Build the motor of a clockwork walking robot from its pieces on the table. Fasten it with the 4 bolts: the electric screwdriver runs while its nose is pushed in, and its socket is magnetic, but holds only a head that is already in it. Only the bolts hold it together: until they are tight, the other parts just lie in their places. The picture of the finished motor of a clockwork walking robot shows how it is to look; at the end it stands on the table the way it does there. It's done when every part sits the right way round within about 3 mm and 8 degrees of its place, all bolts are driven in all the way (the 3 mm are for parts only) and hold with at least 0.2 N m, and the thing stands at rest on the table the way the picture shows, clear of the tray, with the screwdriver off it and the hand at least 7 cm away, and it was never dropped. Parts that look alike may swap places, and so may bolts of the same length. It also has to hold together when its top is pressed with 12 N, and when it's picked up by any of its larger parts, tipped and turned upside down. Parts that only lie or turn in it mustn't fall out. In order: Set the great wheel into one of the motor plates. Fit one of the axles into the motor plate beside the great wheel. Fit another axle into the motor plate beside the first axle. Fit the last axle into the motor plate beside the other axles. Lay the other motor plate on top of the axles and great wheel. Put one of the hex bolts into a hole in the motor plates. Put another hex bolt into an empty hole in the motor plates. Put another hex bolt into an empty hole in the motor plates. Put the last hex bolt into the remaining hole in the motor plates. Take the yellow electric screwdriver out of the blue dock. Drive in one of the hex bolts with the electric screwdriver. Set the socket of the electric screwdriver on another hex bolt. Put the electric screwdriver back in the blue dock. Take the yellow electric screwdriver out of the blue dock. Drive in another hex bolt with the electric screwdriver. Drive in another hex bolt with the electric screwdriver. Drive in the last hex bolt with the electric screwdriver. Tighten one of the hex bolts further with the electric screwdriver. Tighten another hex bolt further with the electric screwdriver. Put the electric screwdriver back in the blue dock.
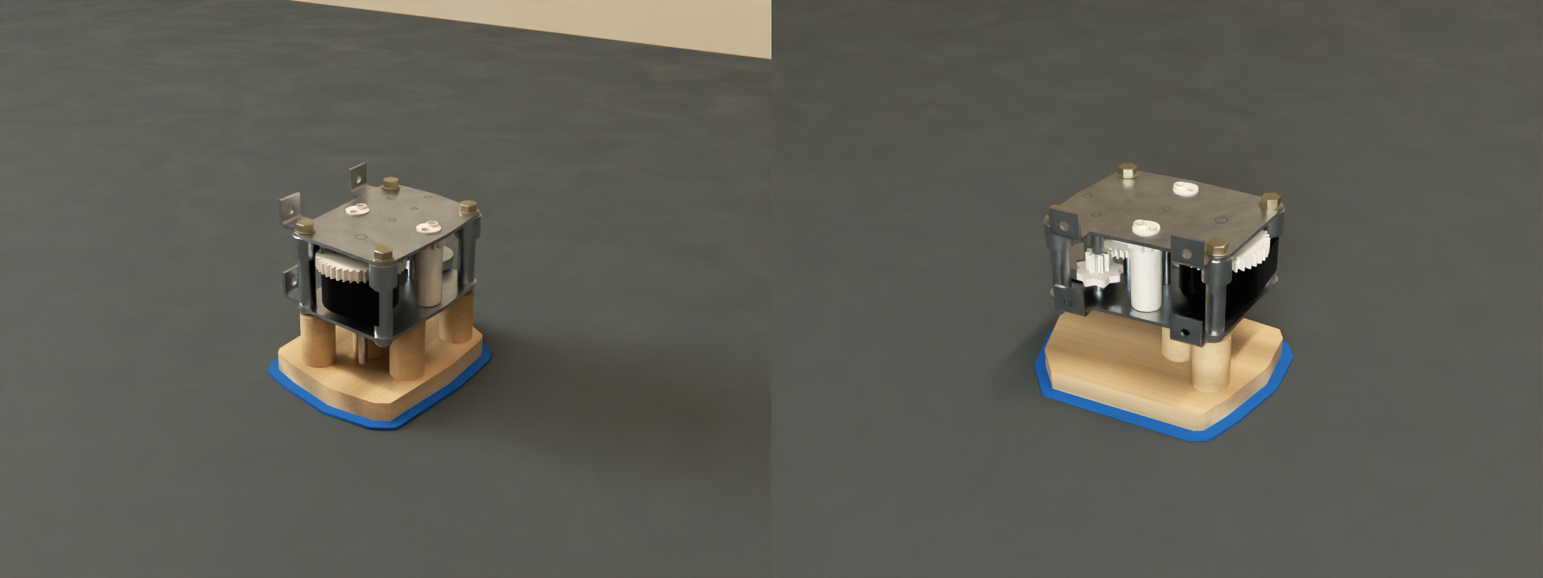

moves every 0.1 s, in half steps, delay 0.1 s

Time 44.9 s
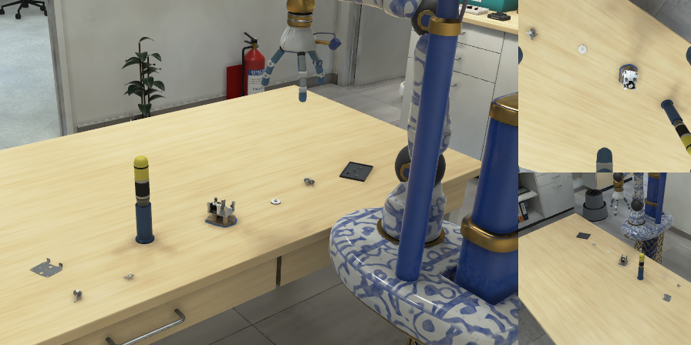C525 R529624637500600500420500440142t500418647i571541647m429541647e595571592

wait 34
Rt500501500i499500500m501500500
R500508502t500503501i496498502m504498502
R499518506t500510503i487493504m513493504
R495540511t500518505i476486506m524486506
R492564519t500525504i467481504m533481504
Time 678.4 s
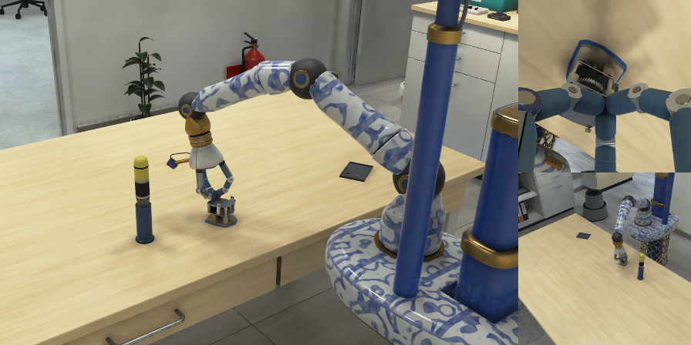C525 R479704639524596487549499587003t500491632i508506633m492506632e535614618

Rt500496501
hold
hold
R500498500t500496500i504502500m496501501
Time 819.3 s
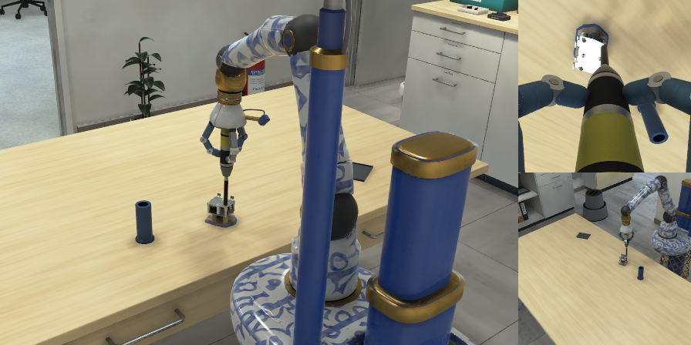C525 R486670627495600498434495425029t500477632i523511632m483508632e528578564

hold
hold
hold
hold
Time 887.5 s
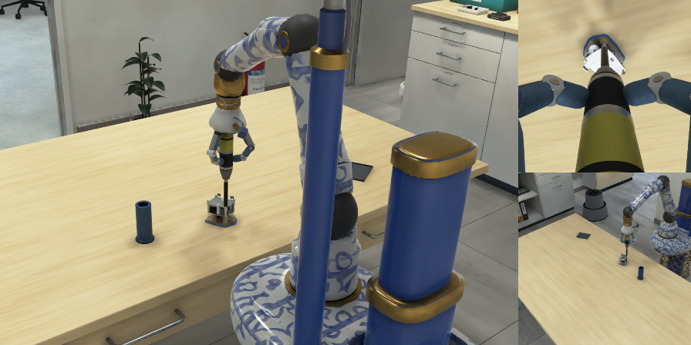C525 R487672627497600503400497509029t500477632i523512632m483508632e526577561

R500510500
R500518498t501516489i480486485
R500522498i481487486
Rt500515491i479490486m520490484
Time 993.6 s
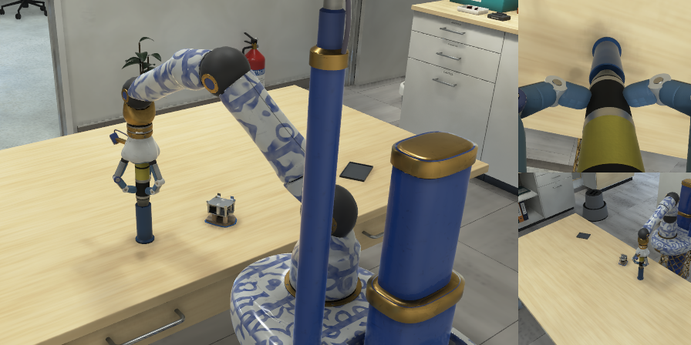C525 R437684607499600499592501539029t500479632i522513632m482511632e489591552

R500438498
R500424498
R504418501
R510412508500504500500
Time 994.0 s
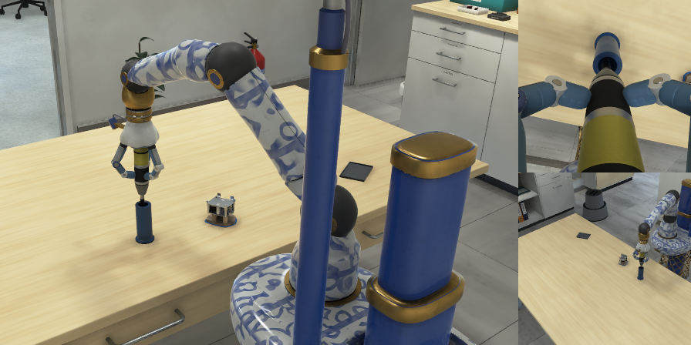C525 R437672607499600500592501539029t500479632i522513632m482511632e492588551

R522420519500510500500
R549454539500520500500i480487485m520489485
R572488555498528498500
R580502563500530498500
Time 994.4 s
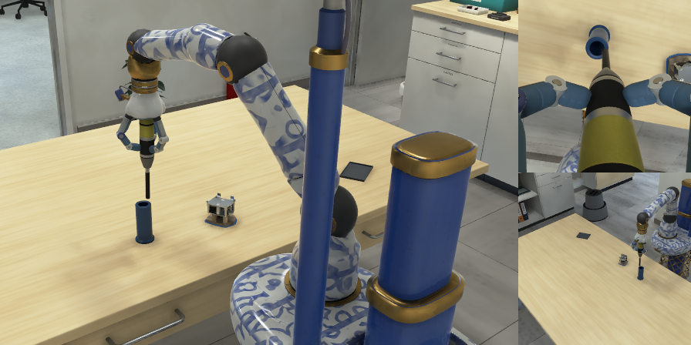C525 R442657611498600500595502531029t500479632i522513632m482510632e497585551

R581504561500530498500
R581502559500532498500
R579502558500532498500
R577506558500530498500
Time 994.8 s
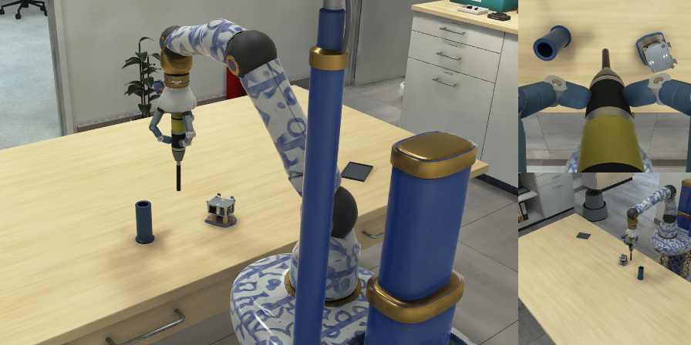C525 R459658624499600500600501508029t500479632i522512632m482511632e502584556

R570512552502526498500
R551528540502520498500
R528538521500512498500
R512534509
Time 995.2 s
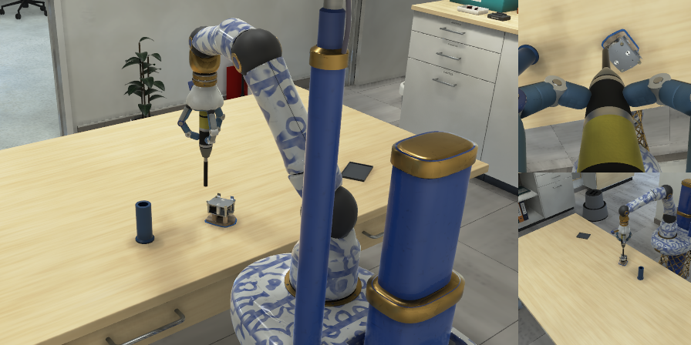C525 R474662635500600500599500489029t500479632i522512632m482510632e503585561

R503522503
hold
hold
hold
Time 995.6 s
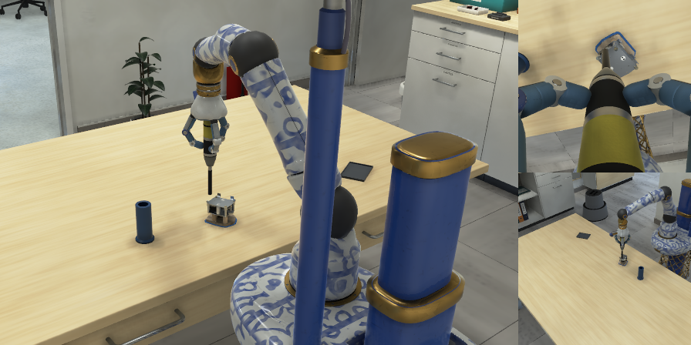C525 R475668636501600500599499487029t500479632i522512632m482510632e502586562

hold
hold
R500498500
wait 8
Rm519488485
hold
hold
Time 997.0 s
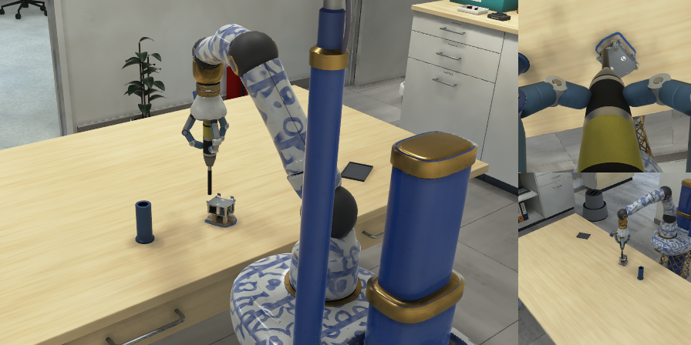C525 R475668636501600500599499487029t500479632i522512632m482510632e502586562

hold
hold
hold
hold
hold
hold
hold
hold
hold
hold
hold
hold
Ri481487485
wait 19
Rm519489486
hold
hold
hold
hold
hold
hold
hold
hold
hold
hold
hold
hold
hold
hold
Rt500515489
hold
hold
hold
hold
R504498501
R513496505
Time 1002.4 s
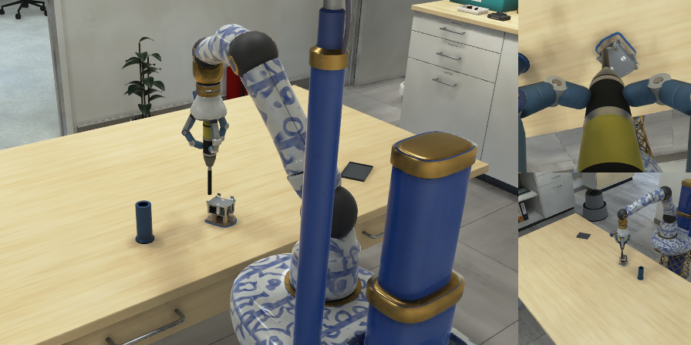C525 R475668636501600500599499487029t500479632i522512632m482510632e502586562

R519498506
R521504507
R515506505
hold
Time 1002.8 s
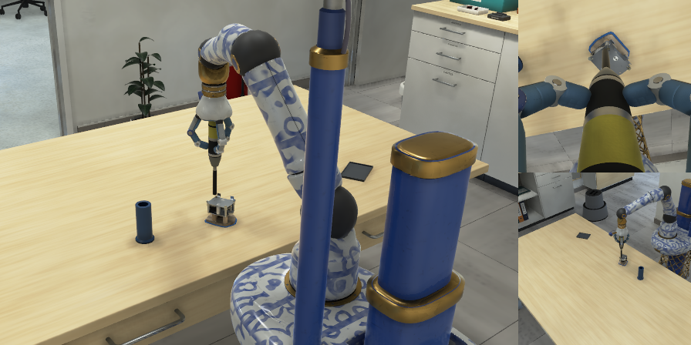C525 R479669638501600500599499487029t500479632i522512632m482510632e503586563

hold
hold
hold
hold
hold
Rm519488486
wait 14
Ri481486486
hold
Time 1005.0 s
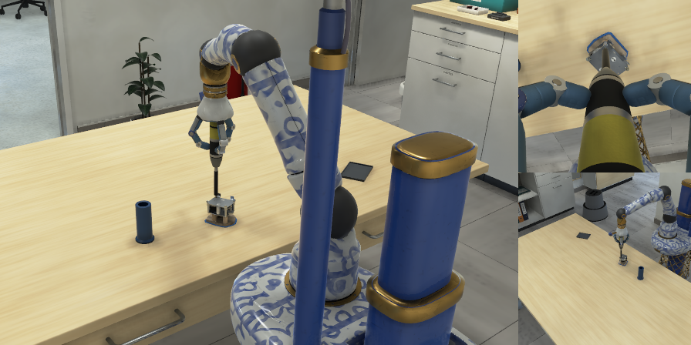C525 R479669638501600500599499487029t500479632i522512632m482510632e503586563

hold
Rm518488486
R502498500
R502500500
R502504500
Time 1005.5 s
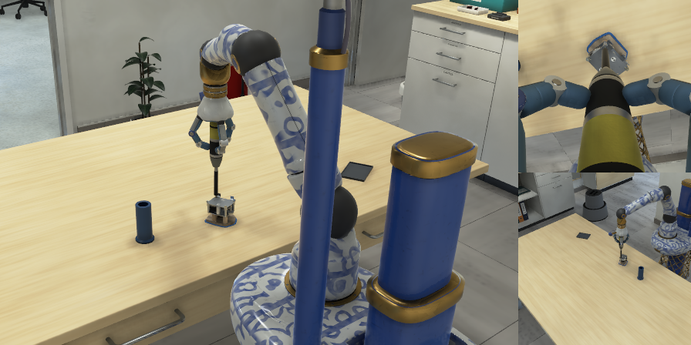C525 R480669638501600500599499487029t500479632i522512632m482510632e503586563

R500504498
R500504498
R500500500
R498500502
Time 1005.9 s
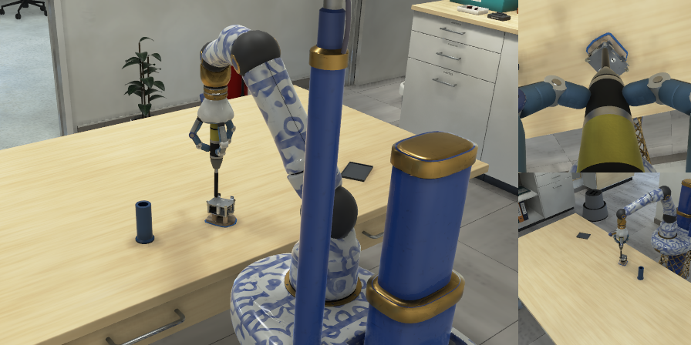C525 R480670638501600500599499487029t500479632i522512632m482510632e503586563

R497500503
hold
R497498503502500500500
hold
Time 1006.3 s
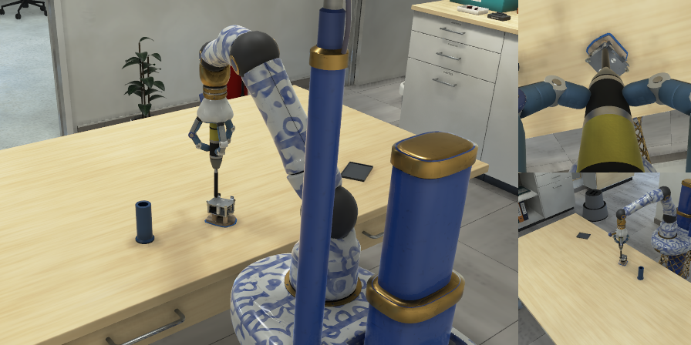C525 R479670638501600500599499487029t500479632i522512632m482510632e503586564

R497498503
hold
R500498502
R500498500
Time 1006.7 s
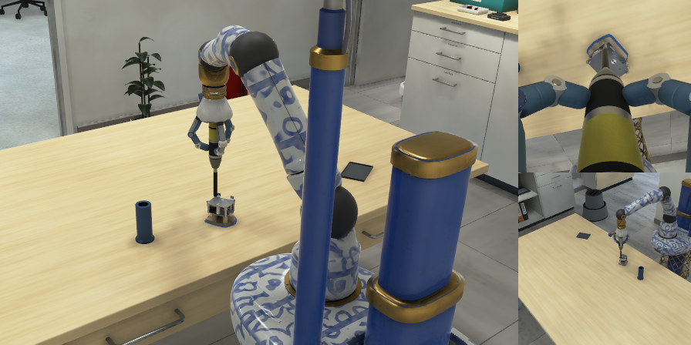C525 R479670639501600500599499487029t500479632i522512632m482510632e502587564

hold
R502498500
hold
Ri481487485
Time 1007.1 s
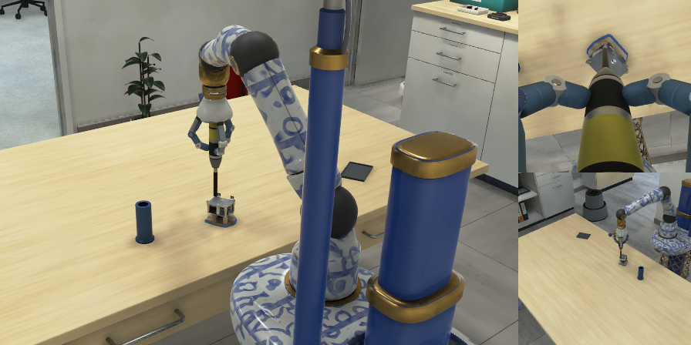C525 R479670639501600500599499487029t500479632i522512632m482510632e503586564

R500498500
hold
hold
hold
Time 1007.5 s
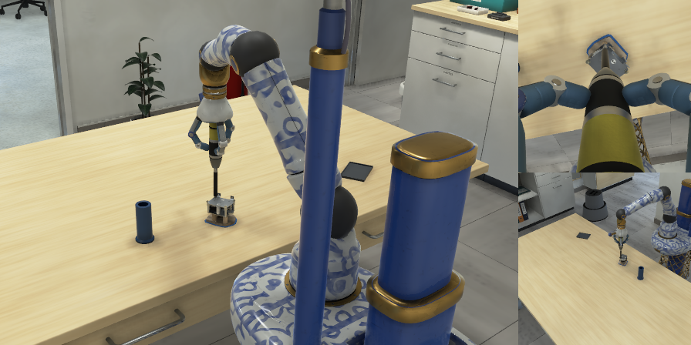C525 R479670639501600500599499487029t500479632i522512632m482510632e503586563

hold
hold
hold
hold
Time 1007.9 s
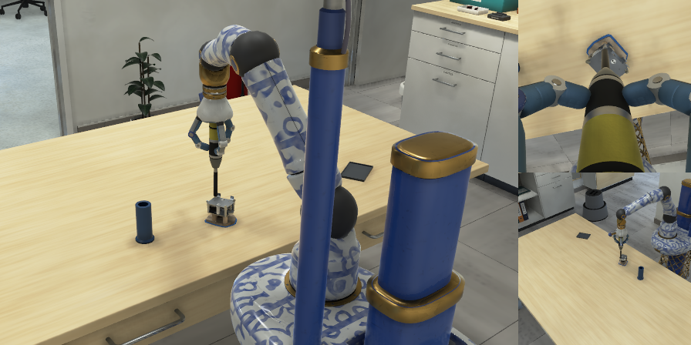C525 R479670639501600500599499487029t500479632i522512632m482510632e503586563

hold
hold
hold
hold
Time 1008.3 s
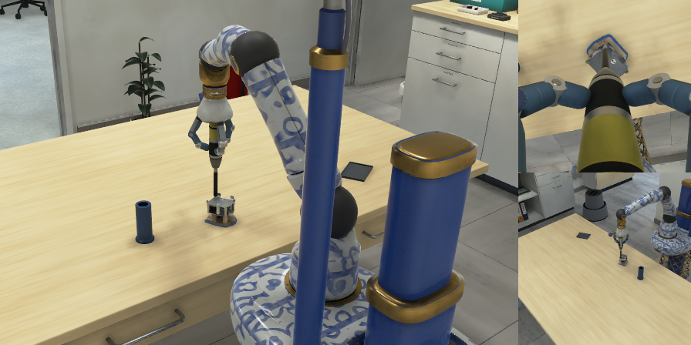C525 R479670639501600500599499487029t500479632i522512632m482510632e503586563

hold
hold
hold
hold
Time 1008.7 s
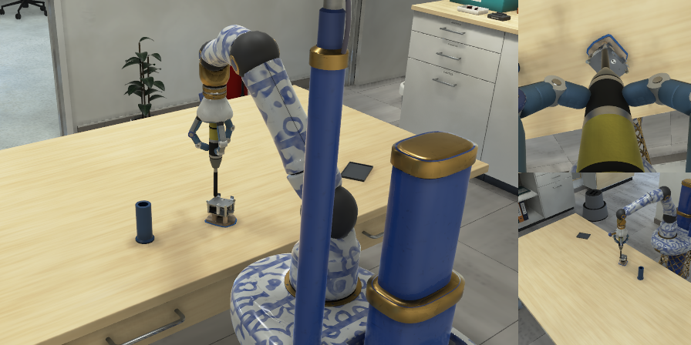C525 R479670639501600500599499487029t500479632i522512632m482510632e503586563

hold
hold
hold
hold
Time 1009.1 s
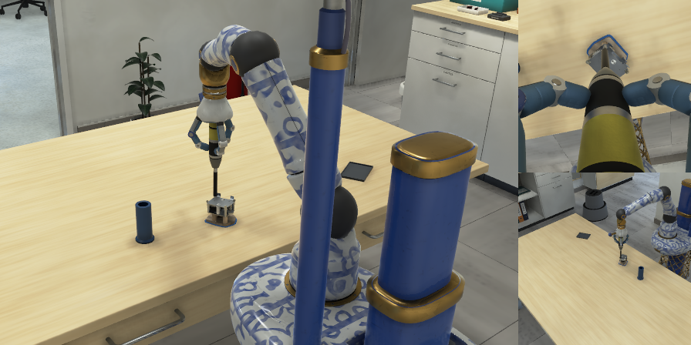C525 R479670639501600501599499487029t500479632i522512632m482510632e503586563

hold
hold
hold
hold
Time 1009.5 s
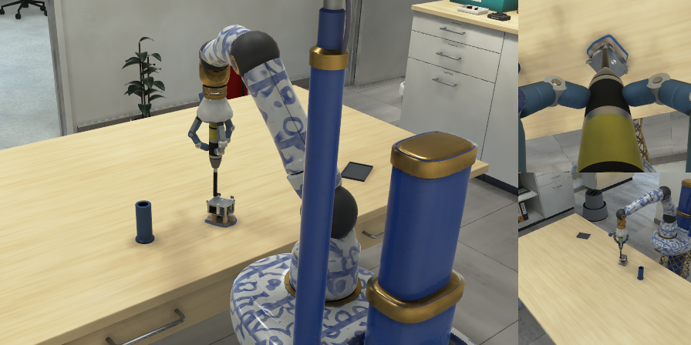C525 R479670639501600501599499487029t500479632i522512632m482510632e503586563

hold
hold
hold
R500500500
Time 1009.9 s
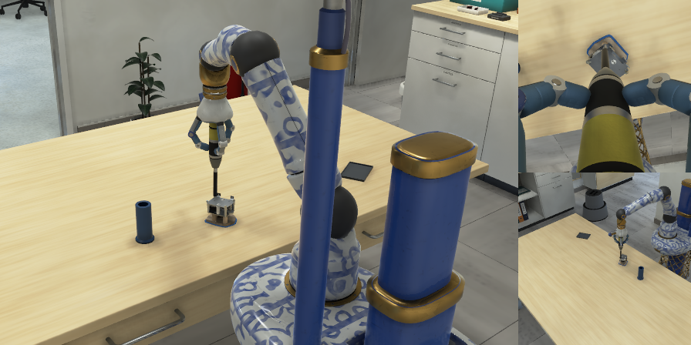C525 R479670639501600501599499487029t500479632i522512632m482510632e503586563

hold
hold
hold
hold
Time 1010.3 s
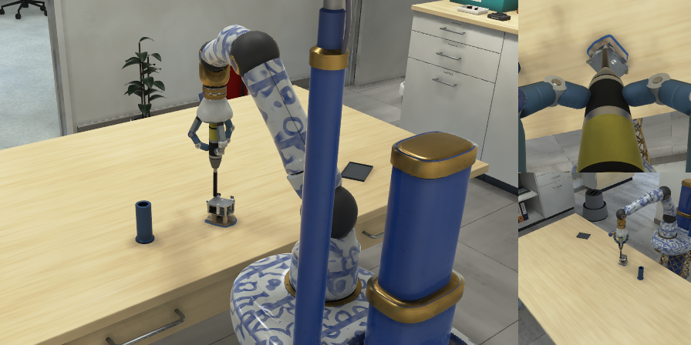C525 R479670639501600501599499487029t500479632i522512632m482510632e503586563

hold
hold
Ri482486486
hold
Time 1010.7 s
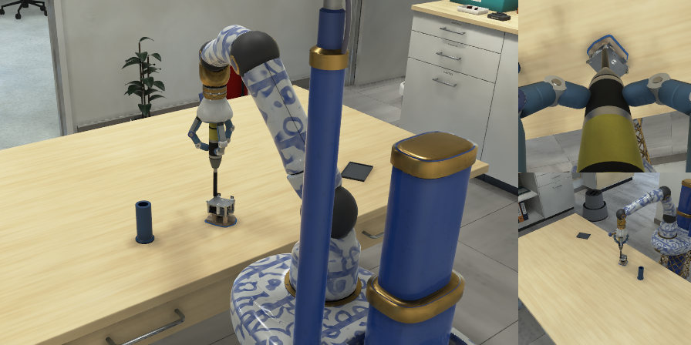C525 R479670639501600501599499487029t500479632i522512632m482510632e503586563

hold
hold
hold
Rm519489486
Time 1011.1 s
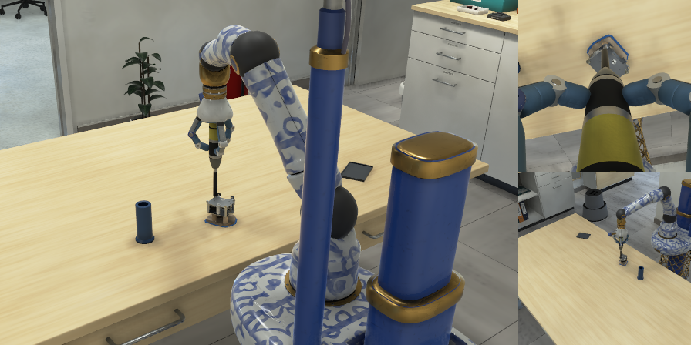C525 R479670639501600501599499487029t500479632i522512632m482510632e503586563

hold
hold
hold
hold
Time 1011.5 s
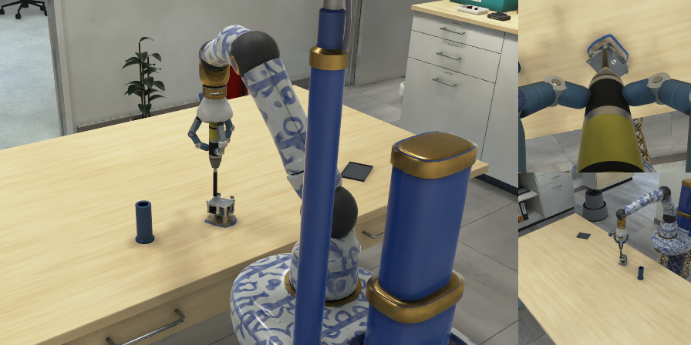C525 R479670638501600500599499487029t500479632i522512632m482510632e503586563

hold
hold
hold
hold
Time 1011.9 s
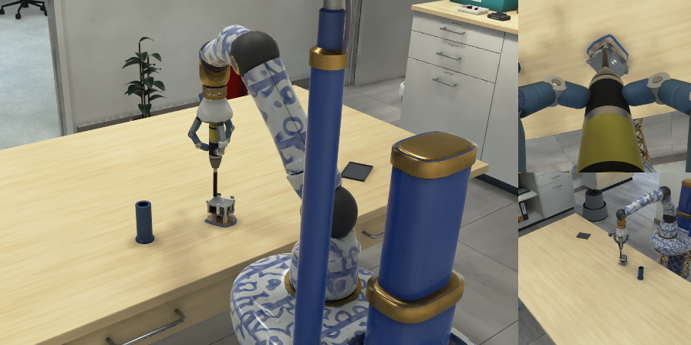C525 R479670639501600500599499487029t500479632i522512632m482510632e503586563

hold
hold
hold
hold
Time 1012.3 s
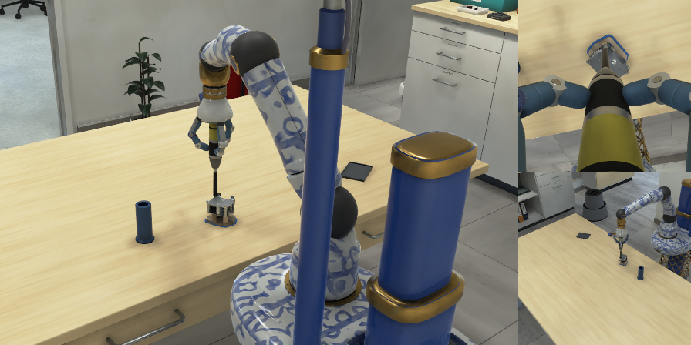C525 R479670639501600501599499487029t500478632i522511632m482510632e503586563

hold
hold
hold
hold
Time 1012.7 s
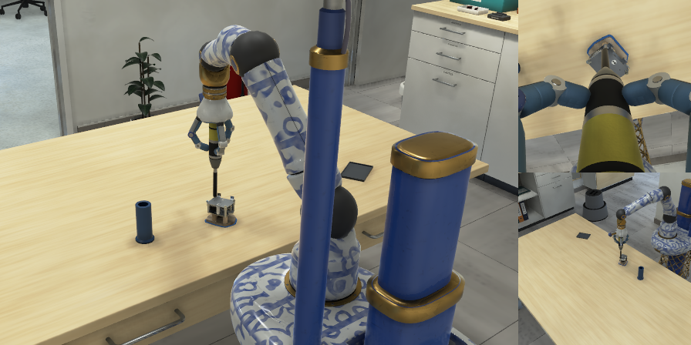C525 R479670639501600501599499487029t500478632i522511632m482510632e503586563

hold
hold
hold
hold
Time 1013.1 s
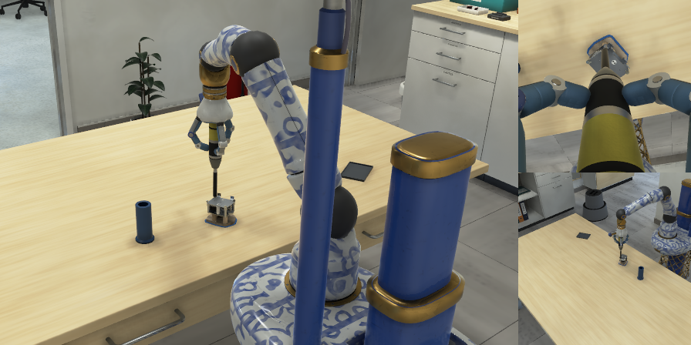C525 R479670639501600501599500487029t500478632i522511632m482510632e503586563

hold
hold
hold
hold
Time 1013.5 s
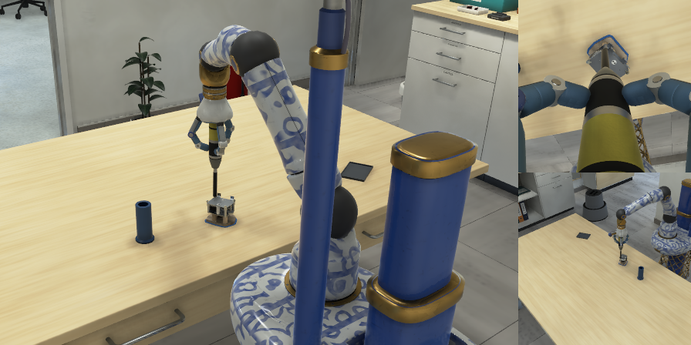C525 R479670639501600501599500487029t500478632i522511632m482510632e503586563

hold
hold
hold
hold
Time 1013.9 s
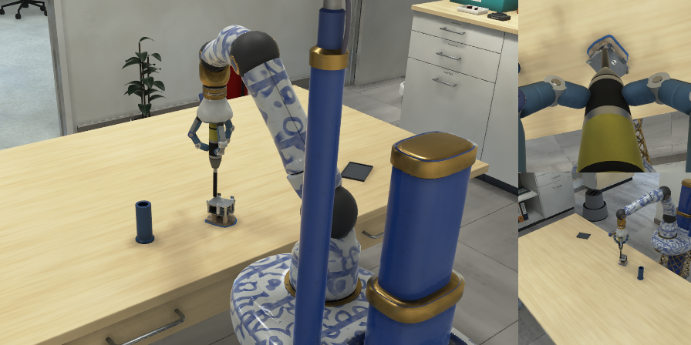C525 R479670639501600501599500487029t500478632i522511632m482510632e503586563

hold
hold
hold
hold
